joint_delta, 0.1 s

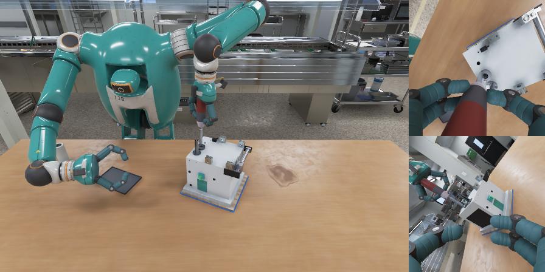R joints 65 17 -33 49 -53 74 -130, 527 91 159, -22 97 -7, 61 8 -79, 34, tips 0 -26 130, 12 25 131, -12 25 131. L joints 130 87 -117 110 -62 78 71, 406 314 251, -12 -6 -99, 83 54 -14, 20, tips 0 19 128, 12 -16 130, -12 -21 129. Torso joints 460. Base. Camera 1057 323 607, -84 0 -54, 0 100 0

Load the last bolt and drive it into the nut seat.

R501500500499500500500499t500500500i500500500m500500500 L498499498503495495503485t500489495i500510494m500511495 B500500500
